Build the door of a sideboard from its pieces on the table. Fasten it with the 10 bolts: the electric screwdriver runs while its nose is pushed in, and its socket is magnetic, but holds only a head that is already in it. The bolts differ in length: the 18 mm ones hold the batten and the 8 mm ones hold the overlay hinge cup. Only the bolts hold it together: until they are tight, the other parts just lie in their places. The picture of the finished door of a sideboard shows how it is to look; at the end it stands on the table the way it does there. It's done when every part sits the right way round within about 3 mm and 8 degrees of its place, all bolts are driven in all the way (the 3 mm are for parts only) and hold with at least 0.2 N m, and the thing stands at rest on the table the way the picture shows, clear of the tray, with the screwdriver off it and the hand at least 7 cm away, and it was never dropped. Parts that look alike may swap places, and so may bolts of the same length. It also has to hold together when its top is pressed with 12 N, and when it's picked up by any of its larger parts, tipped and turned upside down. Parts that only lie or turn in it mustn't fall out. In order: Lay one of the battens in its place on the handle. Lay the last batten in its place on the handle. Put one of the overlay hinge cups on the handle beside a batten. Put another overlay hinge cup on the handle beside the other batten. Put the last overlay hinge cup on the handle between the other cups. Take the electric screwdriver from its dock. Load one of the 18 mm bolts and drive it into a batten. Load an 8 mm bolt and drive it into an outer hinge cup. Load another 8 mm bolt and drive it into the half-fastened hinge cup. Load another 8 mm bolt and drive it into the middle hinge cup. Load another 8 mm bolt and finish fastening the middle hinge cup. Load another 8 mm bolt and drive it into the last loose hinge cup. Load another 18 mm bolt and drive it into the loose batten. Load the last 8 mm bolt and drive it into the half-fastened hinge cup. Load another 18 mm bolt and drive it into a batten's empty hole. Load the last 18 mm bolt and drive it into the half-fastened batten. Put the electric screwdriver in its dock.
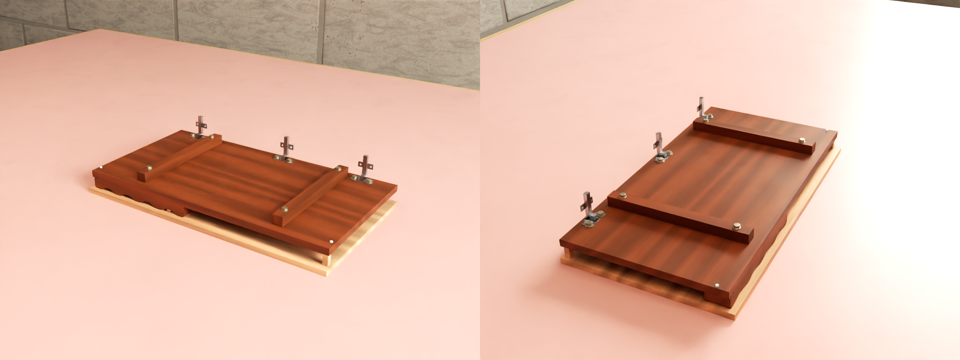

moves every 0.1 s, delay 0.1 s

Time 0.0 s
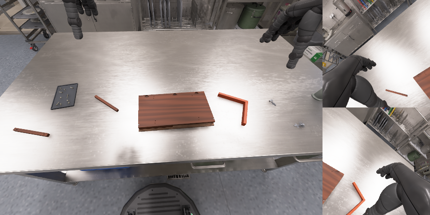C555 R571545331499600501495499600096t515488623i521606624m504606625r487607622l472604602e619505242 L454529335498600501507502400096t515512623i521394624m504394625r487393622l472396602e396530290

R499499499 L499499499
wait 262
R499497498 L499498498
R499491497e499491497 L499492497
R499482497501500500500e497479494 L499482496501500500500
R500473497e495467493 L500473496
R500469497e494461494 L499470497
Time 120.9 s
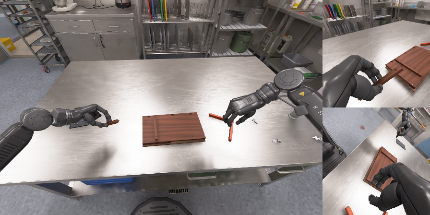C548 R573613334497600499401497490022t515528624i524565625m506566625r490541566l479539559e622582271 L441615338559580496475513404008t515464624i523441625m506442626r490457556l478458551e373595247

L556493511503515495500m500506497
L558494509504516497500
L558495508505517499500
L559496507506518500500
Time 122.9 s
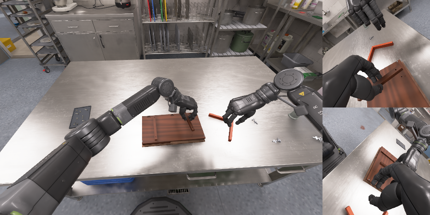C548 R572613334497600498401496490022t515528624i524565625m506566625r490541566l479539559e621582271 L532626351511599497402510484007t515464624i523441625m506443625r490457556l478458551e442590303

R499499499 L506520500503502502500e508494503
L502515499502501500500
L500511498e501498501
L499507498
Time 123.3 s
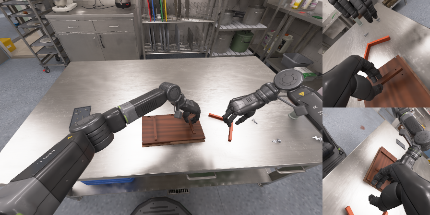C548 R572613334496600499401496490022t515528624i524565625m506566625r490541566l479539559e621582271 L535634352506600502401506488007t515464624i523441625m506443625r490457556l478458551e445587304

hold
hold
hold
hold
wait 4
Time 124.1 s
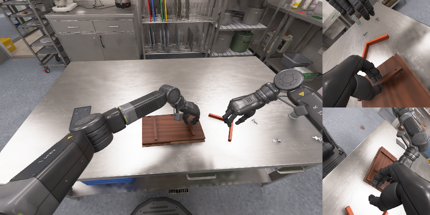C548 R572613334496600498401496490022t515528624i524565625m506566625r490541566l479539559e621582271 L535636352506600503401507488007t515464624i523441625m506443625r490457556l478458551e445586305

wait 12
Li499505498
hold
hold
hold
hold
hold
hold
hold
hold
hold
hold
hold
Lt500490497
hold
hold
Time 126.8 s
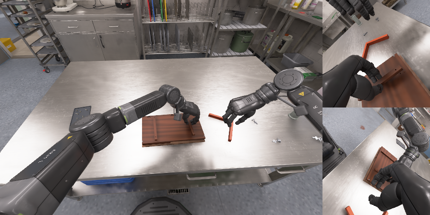C548 R572613334496600498401496490022t515528624i524565625m506566625r490541566l479539559e621582271 L535636352506600503401507488007t515464624i523442625m506443625r490457556l478458551e445586305

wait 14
L500501499500502500500
L500502499499504500500
L501504498499505499500
L501504498499505498500
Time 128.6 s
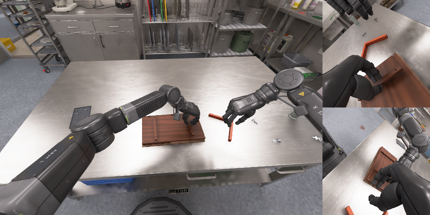C548 R572613334496600498401496490022t515528624i524565625m506566625r490541566l479539559e622582271 L535637352506600502401507492007t515464624i523442625m506443625r490457556l478458551e446587305

L500505498500505499500
L500505499500503499500i500504498
L500504499500502499500
L499499499500500500500i500504499
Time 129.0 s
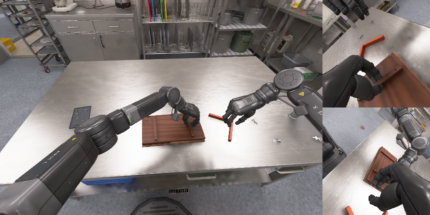C548 R572613334496600498401496490022t515528624i524565625m506566625r490541566l479539559e621582271 L536639352508600501400508497007t515465624i523442624m506443625r490457556l478458551e448588304

hold
hold
hold
hold
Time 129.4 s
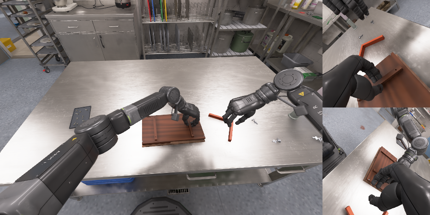C548 R572613334496600498401496490022t515528624i524565625m506566625r490541566l479539559e621582271 L535639352508600501400508497007t515465624i524441625m506443625r490457556l478458551e448588304

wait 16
Lm500505498
hold
hold
hold
hold
hold
hold
Lt501490497
hold
hold
hold
Lt500490497
hold
hold
hold
hold
hold
hold
hold
hold
hold
hold
hold
hold
hold
L500499499
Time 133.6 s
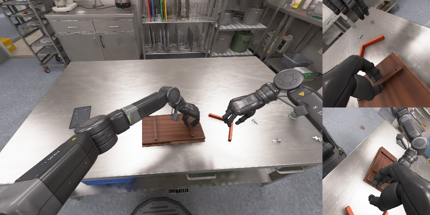C548 R572613334496600498401496490022t515528624i524565625m506566625r490541566l479539559e621582271 L535639352508600501400508497008t516465624i524441625m507443625r490457556l478458551e448588304

hold
L500500499
Li499504498
L501500499
hold
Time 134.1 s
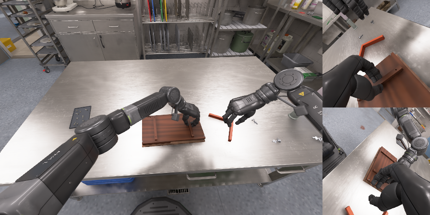C548 R572613334497600498401496490022t515528624i524565625m506566625r490541566l479539559e622582271 L536639352508600501400508497007t516465624i524442625m506443625r490457556l478458551e448588304

L501500499
L501500499
L501500499500499500500m499504499
hold
hold
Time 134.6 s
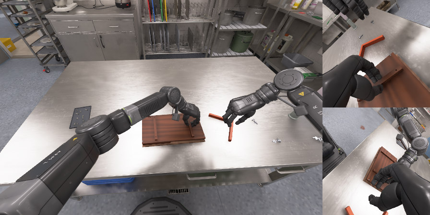C548 R572613334497600498401496490022t515528624i524565625m506566625r490541566l479539559e622582271 L536639352507600501400508496008t515465624i523442624m506444625r490457556l478458551e449587304

L500499499
hold
hold
L499500499
hold
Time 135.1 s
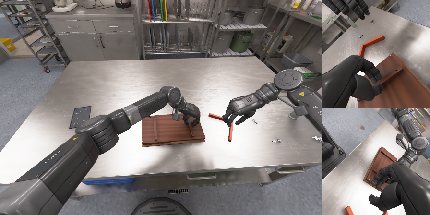C548 R572613334496600498401496490022t515528624i524565625m506566625r490541566l479539559e622582271 L536639352507600501400507496008t515466624i523442624m506444625r490457556l478458551e449587304

hold
hold
Li500503499
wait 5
Li499502500
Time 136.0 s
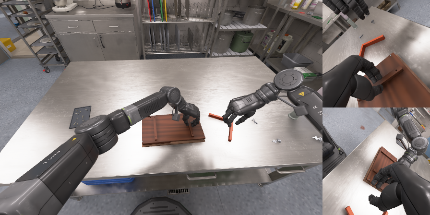C548 R572613334496600498401496490022t515528624i524565625m506566625r490541566l479539559e622582271 L536639352508600501400508496008t515465624i524442624m506444625r490457556l478458551e448588304

hold
Lt500488497m500504498
Li500503499
hold
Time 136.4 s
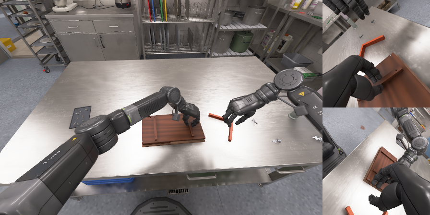C548 R572613334497600498401496490022t515528624i524565625m506566625r490541566l479539559e622582271 L536639352508600501400508496008t515465625i523442625m506444625r490457556l478458551e448588304

hold
L500500499
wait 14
Lt501488496
hold
hold
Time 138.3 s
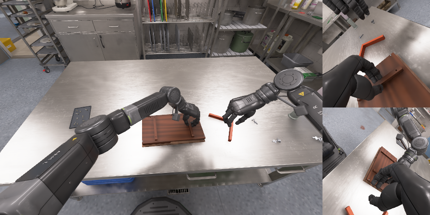C548 R572613334496600498401496490022t515528624i524565625m506566625r490541566l479539559e622582271 L536639352507600501400508496007t515465625i524442625m506443625r490457556l478458551e449587304

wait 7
Li499503499
hold
hold
hold
Lt500492498i500502499m500503499
Lt500498500i500501500m500501500
Lt500501500i500499500m500499500
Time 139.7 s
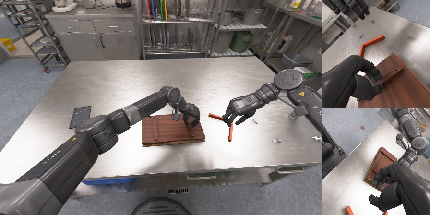C548 R572613334496600498401496490022t515528624i524565625m506566625r490541566l479539559e622582271 L536639352507600501400508496008t515465625i523442625m506443626r490457556l478458551e449588304

Lt500501500i500498500m500498500
Lt500502500i500497500m500497500
Lt500502500i500497500m500497500
Lt500506500i500494501m500493500r500501502l500501501
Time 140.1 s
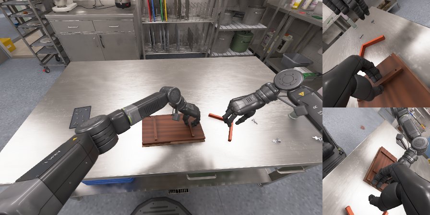C548 R572613334496600498401496490022t515528624i524565625m506566625r490541566l479539559e621582271 L536639352508600501400508496013t515467625i523439625m506440626r490457556l478458551e449588304

Li500496501r500500504l501502505
Lt500507500r500501504l500501503
Lr500502507l501502506
Lt500502500r500502506
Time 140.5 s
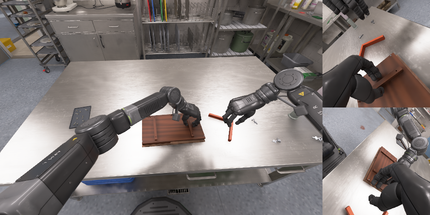C548 R572613334496600498401496490022t515528624i524565625m506566625r490541567l479539559e621582271 L536639352507600501400508496022t515472624i523435626m506435626r490458560l478459554e448588304

Lt500501500l500501504
Lr500500502l500500502
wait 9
Lt499501501
hold
hold
hold
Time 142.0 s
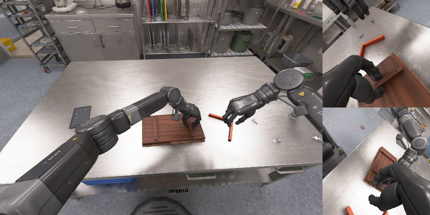C548 R572613334496600498401496490022t515528624i524565625m506566625r490541567l479539559e621582271 L536639352507600501400507496022t515472625i523435626m506434626r490460566l479461559e448588304

Lt500501500
hold
hold
hold
Lt499501500
hold
hold
hold
hold
hold
hold
hold
hold
hold
hold
hold
hold
hold
hold
hold
hold
hold
hold
hold
hold
hold
hold
hold
hold
hold
hold
hold
hold
hold
hold
hold
hold
hold
hold
hold
hold
hold
hold
hold
hold
hold
hold
hold
hold
hold
hold
hold
hold
hold
hold
hold
hold
hold
hold
hold
hold
hold
hold
hold
hold
hold
hold
hold
hold
hold
Lt499502500
hold
hold
hold
hold
hold
hold
hold
Lt499501501
hold
hold
Lt499501500
hold
hold
hold
hold
hold
hold
hold
Lt499501500
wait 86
L499496499
L499491499
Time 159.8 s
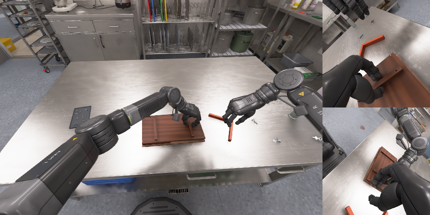C548 R572613334496600498401496490022t515528624i524565625m506566625r490541567l479539559e621582271 L536639352507600501400507496022t515472624i523435626m506434626r490460566l479461559e448588304

L499484499e495488506
L499478500t501500500e494481509
L499476500t501499500e494478509
L500478499e496479508
